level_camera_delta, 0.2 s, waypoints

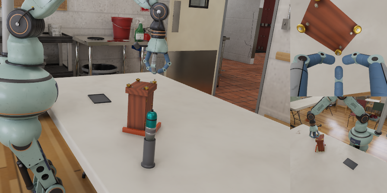R 58 252 1166, -1 100 1, 22 -1 97, 18, tips 0 -17 132, 15 9 132, -15 9 132. Base. Camera 494, 2 29 96, 100 -6 0

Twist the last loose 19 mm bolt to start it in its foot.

R500504500t500499500i500500500m500500500
